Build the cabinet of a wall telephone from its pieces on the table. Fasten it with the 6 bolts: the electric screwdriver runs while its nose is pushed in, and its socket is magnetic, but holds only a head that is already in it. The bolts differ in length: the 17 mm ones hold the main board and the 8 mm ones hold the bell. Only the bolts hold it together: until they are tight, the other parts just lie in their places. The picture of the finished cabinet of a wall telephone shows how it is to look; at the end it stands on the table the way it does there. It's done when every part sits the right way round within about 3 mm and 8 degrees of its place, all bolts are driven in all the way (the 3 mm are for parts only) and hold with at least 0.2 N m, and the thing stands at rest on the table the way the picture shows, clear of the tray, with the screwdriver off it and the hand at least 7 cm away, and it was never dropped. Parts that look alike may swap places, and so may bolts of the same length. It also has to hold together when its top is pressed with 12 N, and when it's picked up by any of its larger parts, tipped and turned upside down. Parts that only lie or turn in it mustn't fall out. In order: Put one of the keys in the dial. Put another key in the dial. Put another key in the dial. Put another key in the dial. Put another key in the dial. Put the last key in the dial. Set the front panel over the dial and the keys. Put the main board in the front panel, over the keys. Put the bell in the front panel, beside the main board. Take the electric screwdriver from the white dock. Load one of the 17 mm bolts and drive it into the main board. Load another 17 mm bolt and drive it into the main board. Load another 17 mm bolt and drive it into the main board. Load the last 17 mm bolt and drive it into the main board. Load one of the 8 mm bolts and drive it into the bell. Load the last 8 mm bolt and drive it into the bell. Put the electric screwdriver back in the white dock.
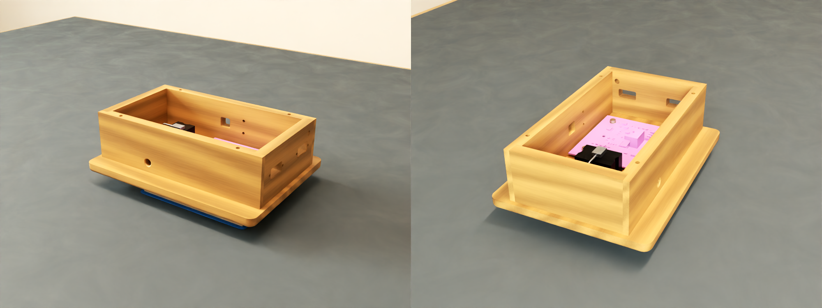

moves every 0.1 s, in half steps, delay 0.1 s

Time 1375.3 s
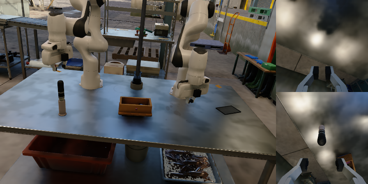C524 R401602543501600500539500592058e420508653 L583629525500600500589500545014e594513623

hold
hold
hold
hold
hold
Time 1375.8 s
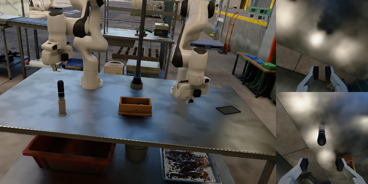C524 R401602543501600500539500592058e420508653 L583629525500600500589500545014e594513623

done
